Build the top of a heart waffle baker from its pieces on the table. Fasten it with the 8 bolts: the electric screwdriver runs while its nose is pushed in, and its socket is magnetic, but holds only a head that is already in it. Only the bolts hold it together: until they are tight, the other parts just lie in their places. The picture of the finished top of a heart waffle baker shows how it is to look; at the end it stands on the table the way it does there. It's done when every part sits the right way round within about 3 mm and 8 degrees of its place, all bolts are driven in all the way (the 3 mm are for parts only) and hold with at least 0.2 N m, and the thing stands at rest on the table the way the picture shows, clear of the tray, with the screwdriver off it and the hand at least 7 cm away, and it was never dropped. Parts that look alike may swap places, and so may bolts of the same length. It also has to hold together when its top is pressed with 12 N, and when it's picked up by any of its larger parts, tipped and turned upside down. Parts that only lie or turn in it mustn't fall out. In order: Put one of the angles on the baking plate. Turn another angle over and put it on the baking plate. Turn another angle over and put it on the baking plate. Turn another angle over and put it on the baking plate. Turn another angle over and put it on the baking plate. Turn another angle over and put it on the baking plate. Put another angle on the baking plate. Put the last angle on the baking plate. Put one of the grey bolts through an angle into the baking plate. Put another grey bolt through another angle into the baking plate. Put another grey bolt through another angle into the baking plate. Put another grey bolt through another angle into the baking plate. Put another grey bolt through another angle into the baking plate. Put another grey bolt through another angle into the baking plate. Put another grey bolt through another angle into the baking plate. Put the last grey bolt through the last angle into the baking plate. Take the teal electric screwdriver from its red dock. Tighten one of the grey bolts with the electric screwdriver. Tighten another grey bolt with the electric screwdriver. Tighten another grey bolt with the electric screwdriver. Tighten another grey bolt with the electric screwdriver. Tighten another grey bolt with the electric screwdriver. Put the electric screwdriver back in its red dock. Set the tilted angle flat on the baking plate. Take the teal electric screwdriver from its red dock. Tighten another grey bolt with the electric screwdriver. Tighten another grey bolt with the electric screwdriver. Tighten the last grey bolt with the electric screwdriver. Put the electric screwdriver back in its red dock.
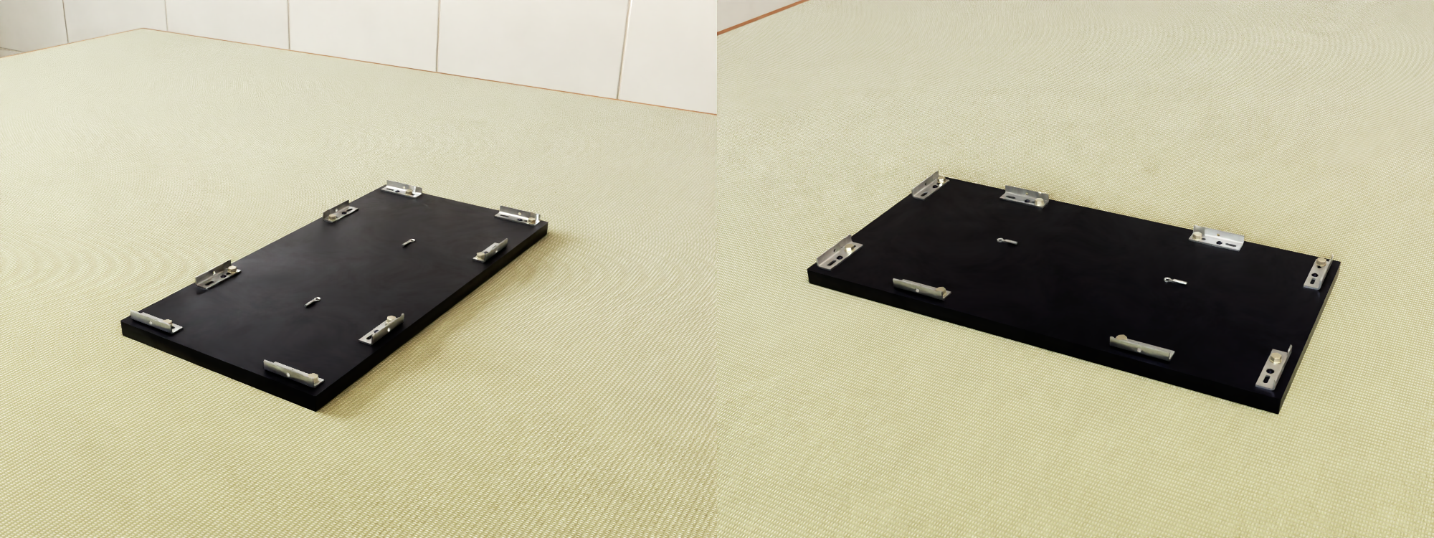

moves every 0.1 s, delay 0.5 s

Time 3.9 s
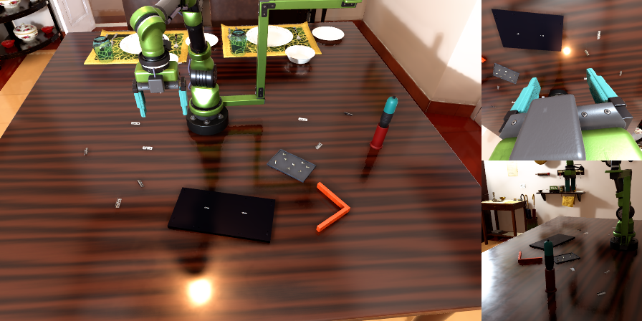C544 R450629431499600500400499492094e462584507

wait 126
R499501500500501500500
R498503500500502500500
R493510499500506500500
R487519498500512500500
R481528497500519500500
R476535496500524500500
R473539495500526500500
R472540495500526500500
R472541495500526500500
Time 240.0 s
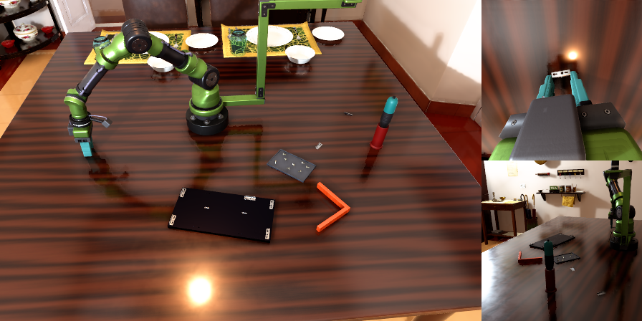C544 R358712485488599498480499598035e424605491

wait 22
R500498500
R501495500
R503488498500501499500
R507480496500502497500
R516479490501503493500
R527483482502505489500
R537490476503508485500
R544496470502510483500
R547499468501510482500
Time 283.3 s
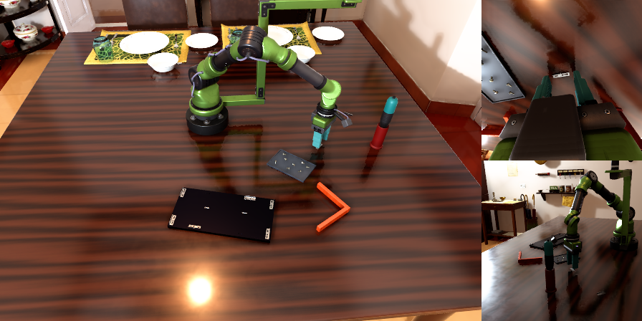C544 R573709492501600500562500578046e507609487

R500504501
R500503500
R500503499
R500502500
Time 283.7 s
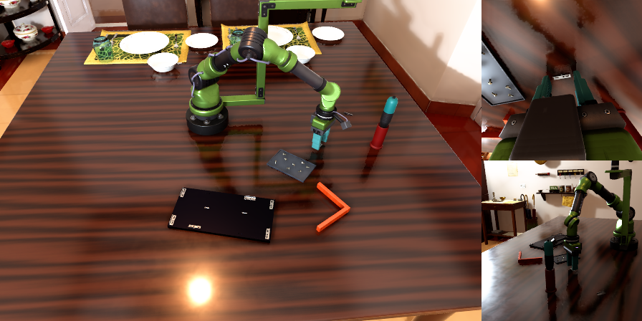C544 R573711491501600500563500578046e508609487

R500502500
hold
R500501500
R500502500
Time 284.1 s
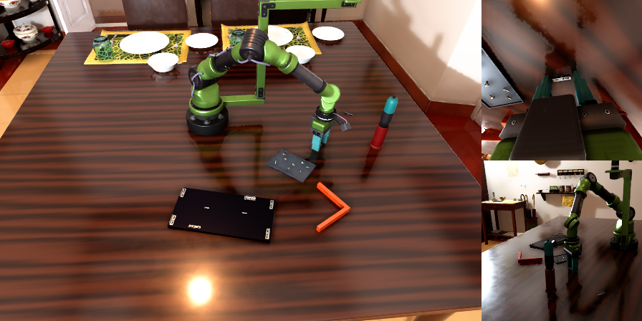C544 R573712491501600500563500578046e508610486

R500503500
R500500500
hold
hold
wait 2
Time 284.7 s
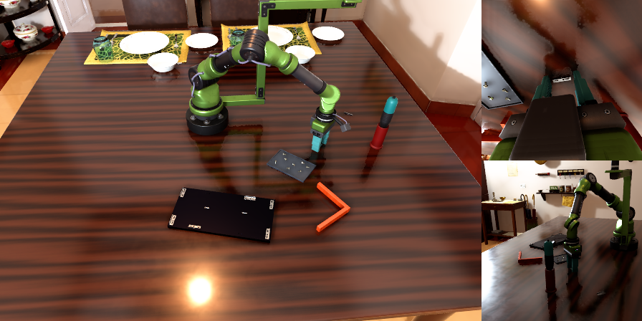C544 R573713491501600500563500578046e509611486

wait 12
R500500500500500500476
hold
hold
hold
hold
hold
hold
hold
hold
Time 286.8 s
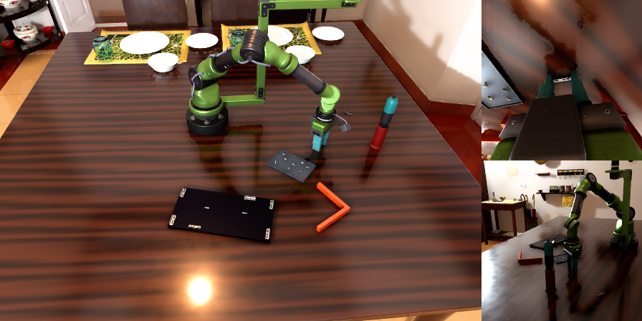C544 R573713491501600500563500578035e509611486

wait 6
R500498500
R500495500
R498489498500501500500
R495481495500502500500
R488478488500504500500
R479482480500507501500
R471490472500510501500
R466497467500513500500
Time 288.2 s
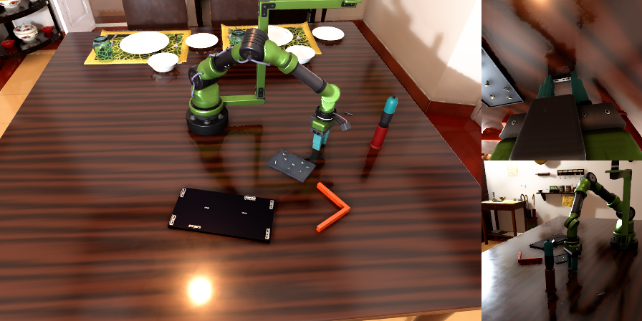C544 R573712491501600500563500578035e508610486

R463500465500514500500
R461500464500513500500
R459499466500513500500
R457500470500513501500
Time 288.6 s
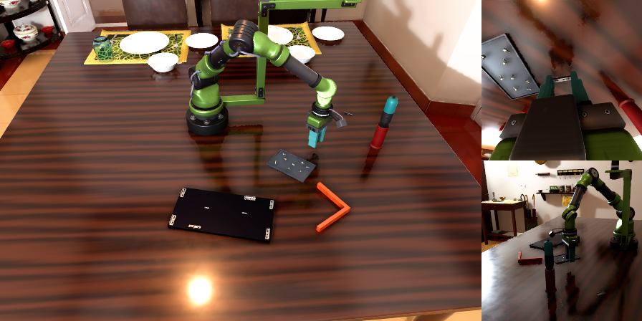C544 R566703484500600499570500572035e501604487

R456500472500513501500
R456499472500514500500
R455499472500514500500
R454500473500513501500
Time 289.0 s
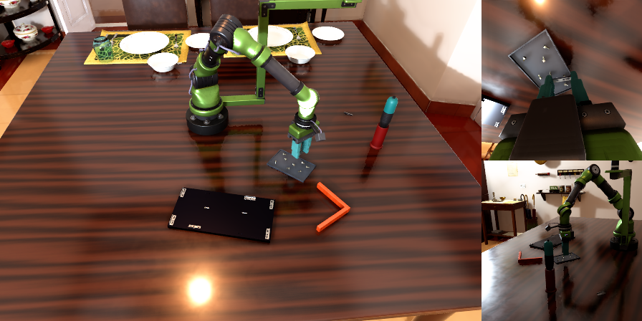C544 R549703468501600499583500556035e489600484

R454500474500513500500
R453499476500513500500
R451499478500513501500
R451500480500513501500
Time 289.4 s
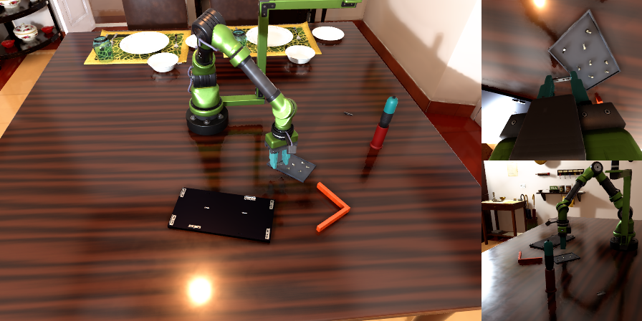C544 R529702456501600500593500537035e477596485

R450500482500514500500
R450501483500514500500
R451501484500513500500
R454502487500512500500
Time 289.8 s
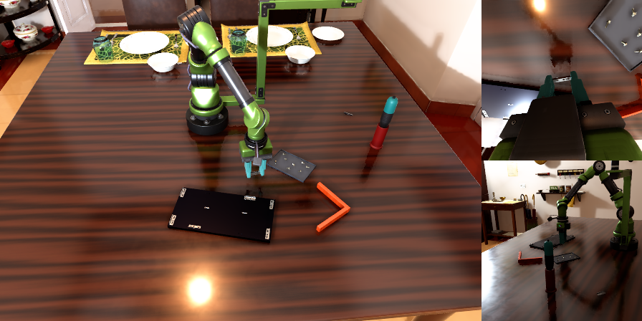C544 R508702445500600500598500518035e467594486

R463506490500510501500
R475512494500506501500
R486513497500503501500
R495510498499502500500
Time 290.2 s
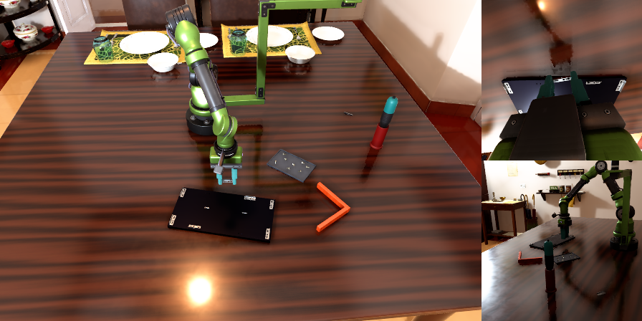C544 R488702437500600500600500499035e458593488

R499505498
R500502500500500500500
hold
hold
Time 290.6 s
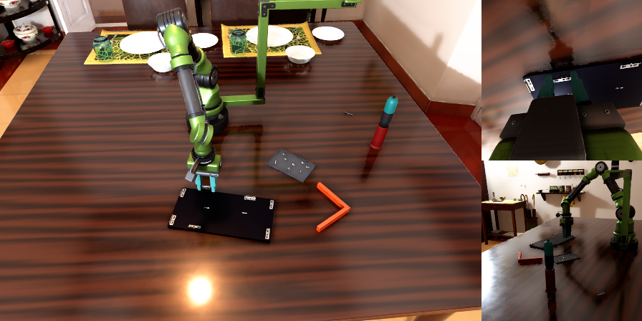C544 R471706433500600500599500484035e452595487

hold
hold
hold
hold
hold
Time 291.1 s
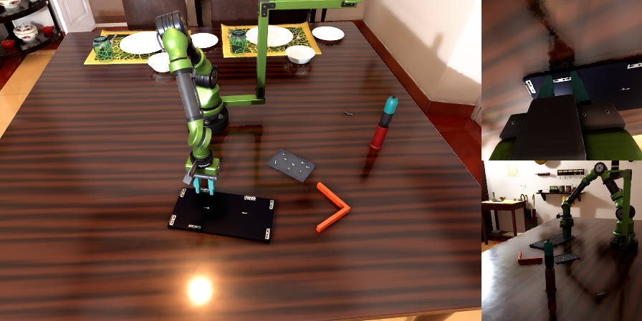C544 R470708432500600499598500483035e452596485

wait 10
R499502500
R499504500
R499504500
R500502500
hold
R500501500
hold
hold
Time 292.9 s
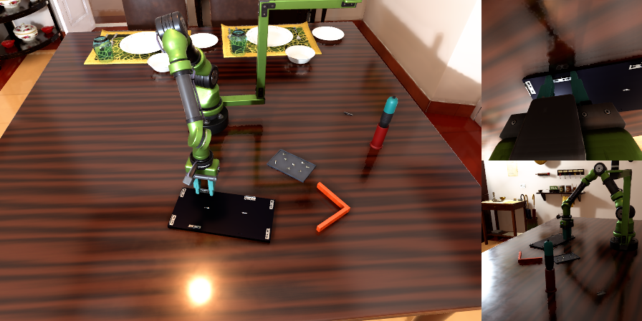C544 R470709432500600500599500483035e451597484

R500501500
hold
R500502500
R500502500
R500502500
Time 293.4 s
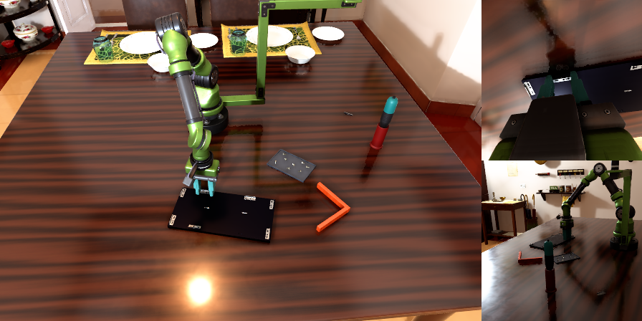C544 R470710432500600500599500483035e451597484

hold
hold
hold
hold
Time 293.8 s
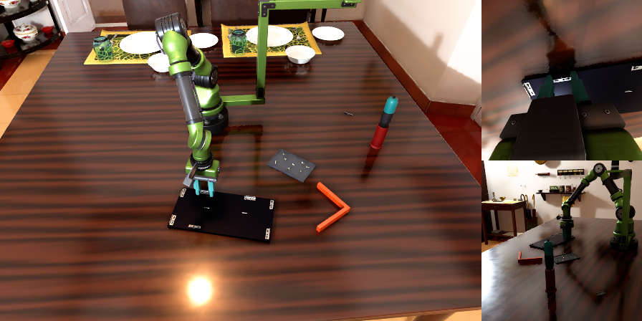C544 R470710432500600500599500483035e451597484

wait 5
Re496502499
R500502500500501500515
R500502500500500500510
R500502501500500500500
hold
hold
hold
hold
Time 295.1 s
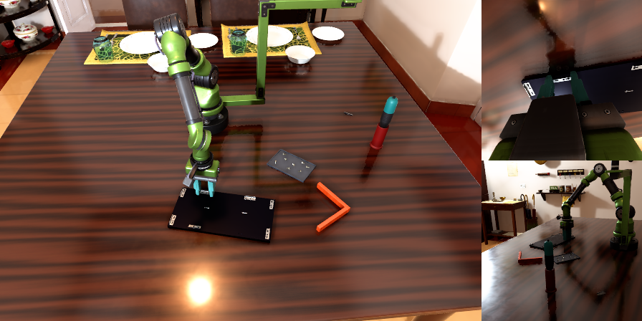C544 R470710432500600500598500482035e450597484

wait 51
R501500500
R501497500500500500521
R503489502500501500500
R505481505500504500500
R513482511500510500500
R524489518499518500500
R532495523499524501500
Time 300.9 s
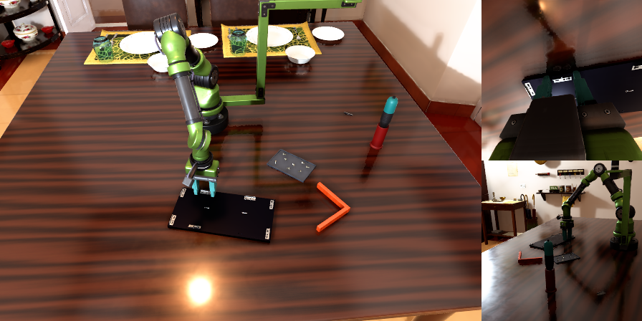C544 R470710432500600499598500482045e450597484

R536499527499528501500
R539501530498530501500
R540500531499530501500
R542499532499530501500
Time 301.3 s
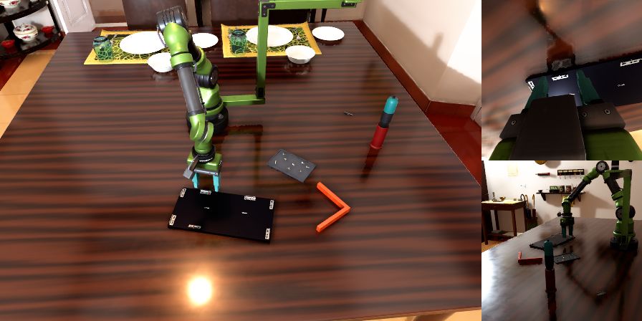C544 R473704435500600499597500474065e453593489

R542500532499531501500
R541500533499531501500
R540500533500531501500
R540500532500531501500
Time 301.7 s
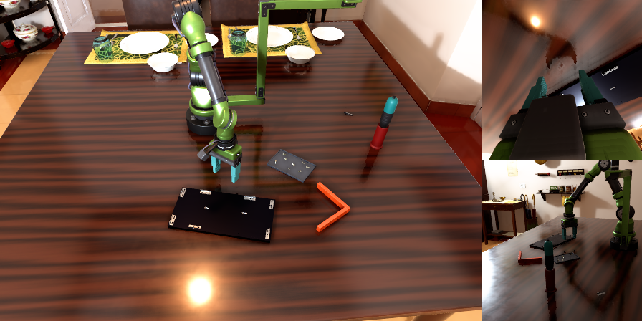C544 R489703447498600497578500438066e463589495

R541500532500531501500
R541501532500531501500
R540501532501531502500
R540501532501531502500
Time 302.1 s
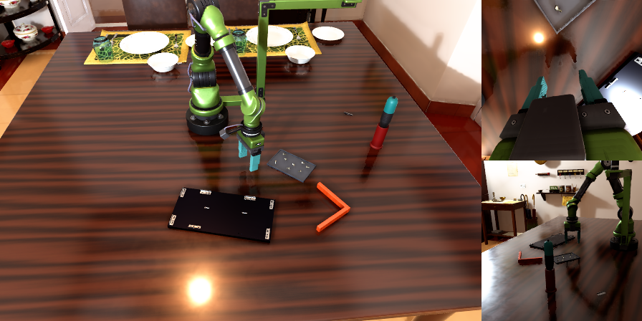C544 R507703461494600497542499409066e474587500

R540501532501531501500
R540500532501531501500
R541499532501531501500
R542499533501531501500
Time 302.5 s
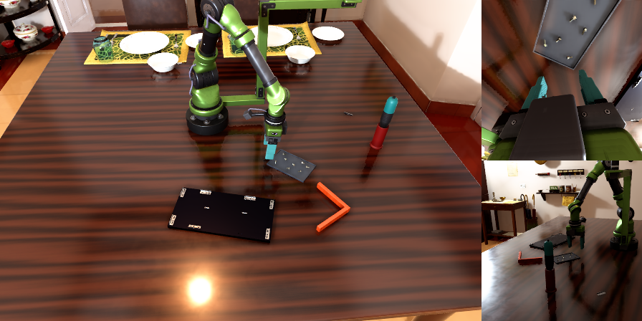C544 R526703476492600499496499400066e484589502

R543500533501531501500
R544500533502530500500
R543500532502530500500e522515501
R543500531501531500500e520517495
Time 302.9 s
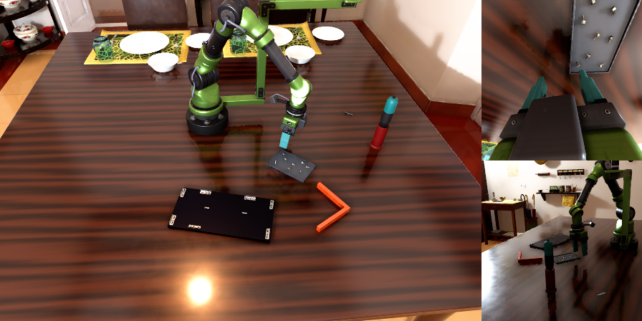C544 R541703488490599504456499410066e495592503

R543499529501531500500e520519494
R542499530502531500500e520519496
R542499532502530499500e520520499
R541500532502530499500e520521502
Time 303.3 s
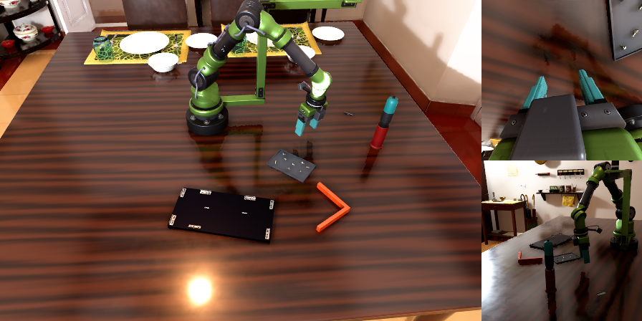C544 R563703505492599511416499445066e507597506

R540501532502531499500e520522505
R540500531501530498500e520523507
R539499529501528498500e520524508
R532502522501523498500e517524505
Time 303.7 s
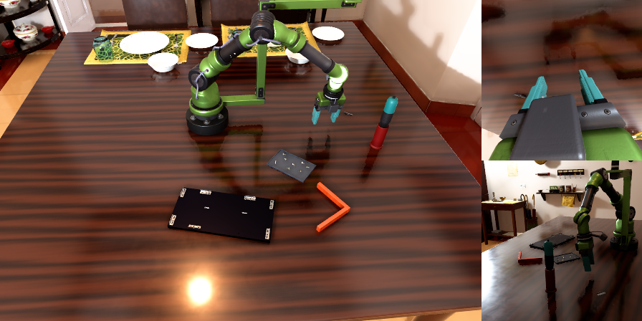C544 R579703517496599515401499484066e517606504

R523507514501516499500e513524499
R514508507501509499500e509519496
R506507502
R502504500500501499500
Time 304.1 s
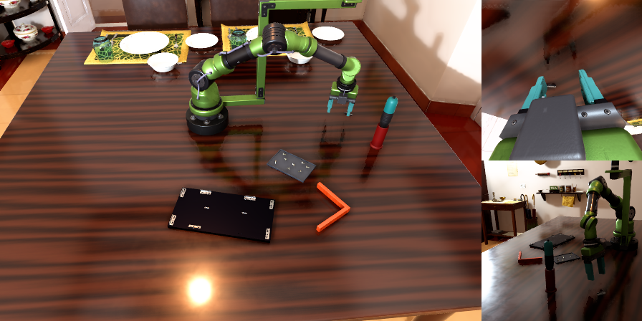C544 R598703531505598518405499530066e526616507

R501502500
hold
hold
hold
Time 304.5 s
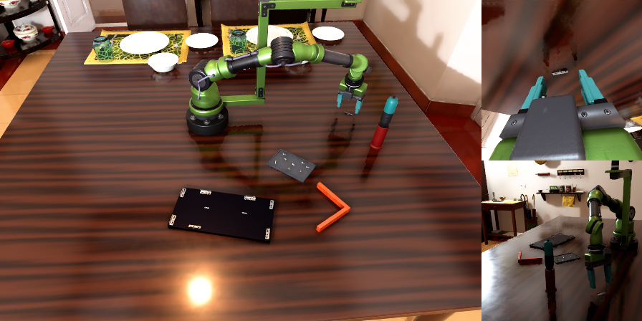C544 R610705540511598517419500558066e533626508

hold
hold
hold
hold
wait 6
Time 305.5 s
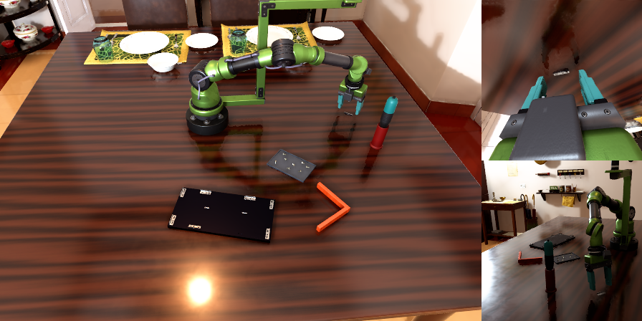C544 R611706540513598517419500559066e533627508

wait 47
R500501500500500500480e501504497
R501503501500499500500
R503505502
R503505503500499500500e503508499
R502505502500499500500
R502504502500499500500e503508498
R502504503
R501505501
R501505501e501507497
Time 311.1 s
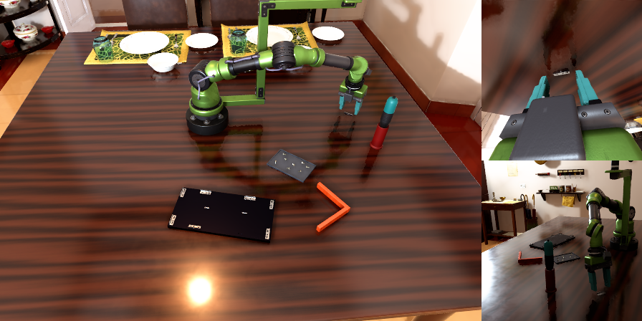C544 R612707541512598517419500558047e534629507

R500505500
R500504500e501506496
R500502501
R500502500e500505497
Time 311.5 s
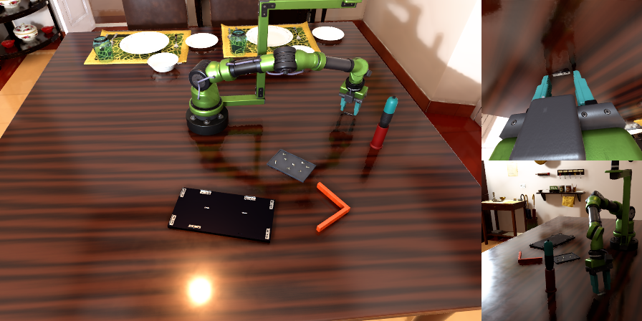C544 R612709542512598517418500557046e535633507

R500502500
R500502499e500505497
R500502500
R500503500
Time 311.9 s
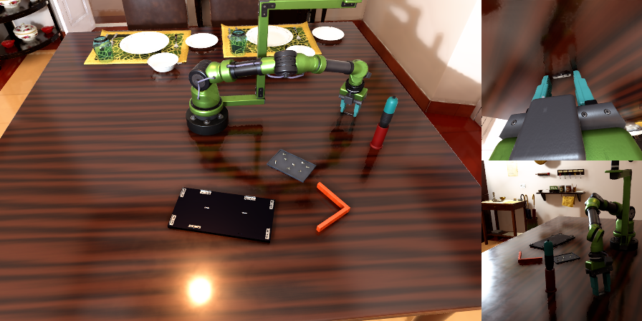C544 R613711542512598517418500557046e535635505

R500504500
R500500500
hold
hold
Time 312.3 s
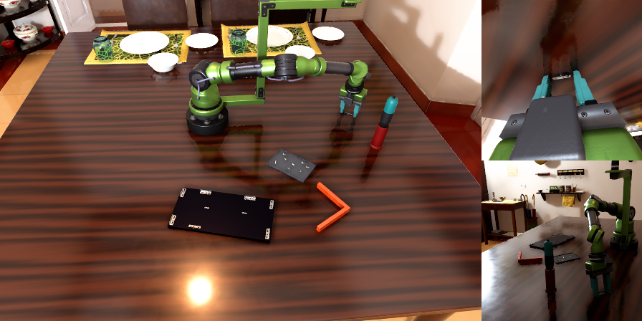C544 R613712542512598517418500557046e536637504

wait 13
R500500500500500500476
hold
hold
hold
hold
hold
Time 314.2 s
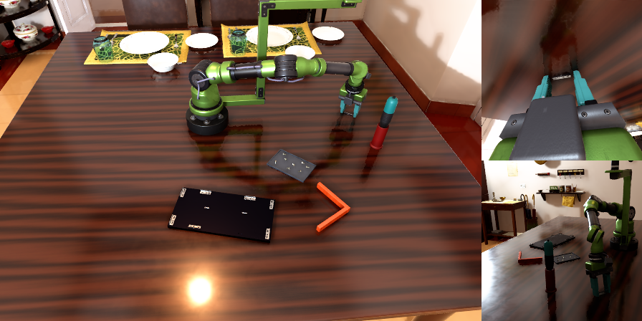C544 R613712542512598517418500557046e536637504

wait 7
R500499500
R499497500
R499492499500499500500
R497484496
R493479490499499500500
R485481481498499501500
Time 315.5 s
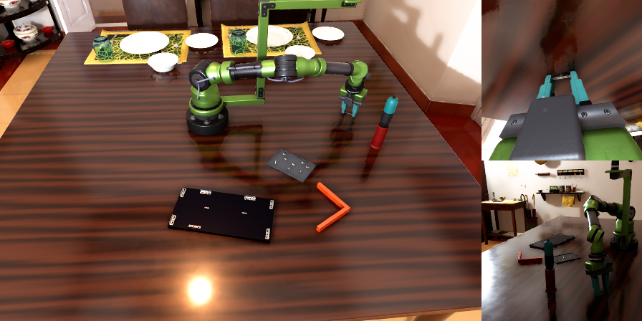C544 R613712542512598517418500557035e536637504

R478486472498498502500
R472493465498497502500
R469498461498496502500e475486470
R468500459497496502500
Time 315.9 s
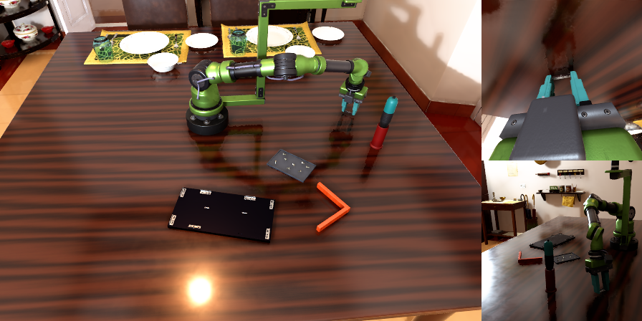C544 R612708541512598517417500557035e535635503

R469500458497497502500
R470500458497497502500
R470501458497496502500e473491479
R469501458497496502500
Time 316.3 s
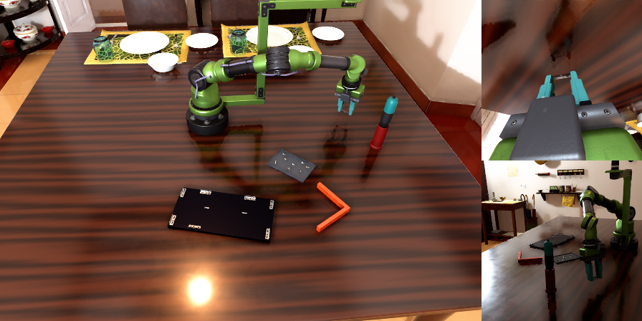C544 R603702530510598514416501554035e527626494

R468502458498497502500
R468502457498497502500
R467502456497497502500e471494486
R468501457497496502500
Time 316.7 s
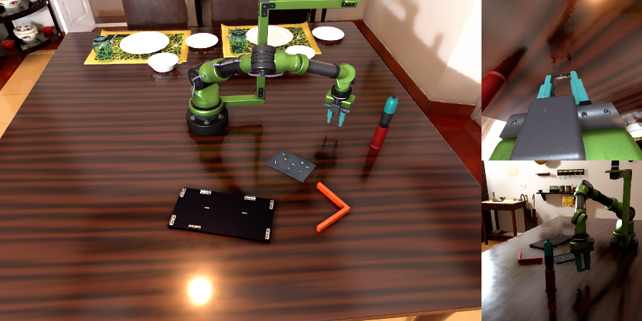C544 R591702514508599511413501550035e514620483

R469500459497496502500
R469499459498497502500
R470499458499497501500e472498491
R470500458500497500500
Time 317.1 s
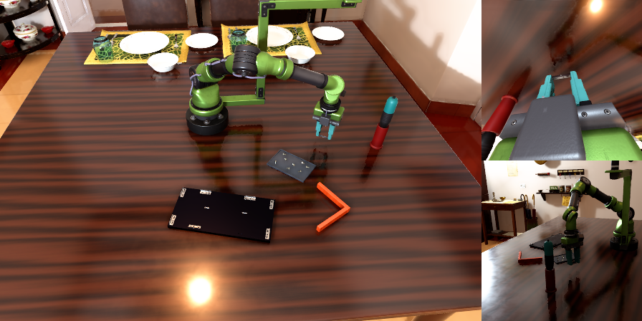C544 R576703495505600508411501545035e501616475

R469501459500497500500
R469500460501496500500
R469499461502496500500e473505492
R469498460503497499500
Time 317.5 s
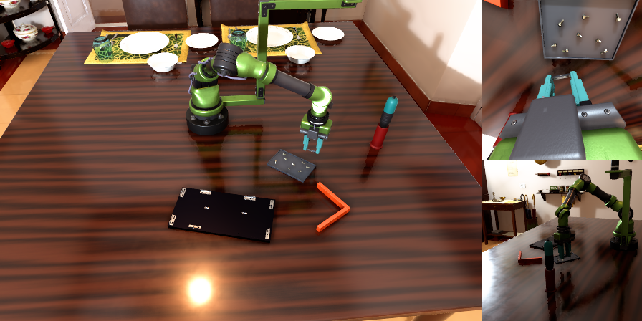C544 R560703473502600503408500540035e489613471

R469498459503497499500
R469499460502497499500
R470500461502497500500
R470501460503496500500e487514492
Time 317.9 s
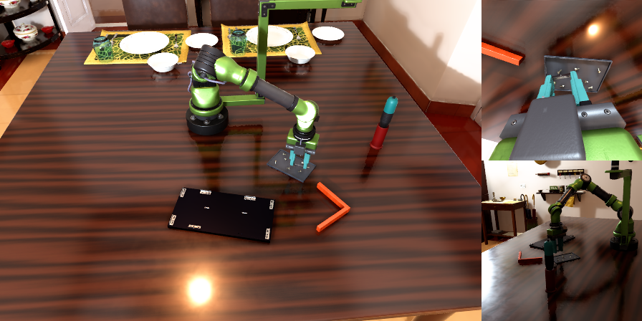C544 R548703457502600504406500535035e476613467

R470501459503496499500
R470500459503497499500
R470499459502497500500
R470500459502496500500
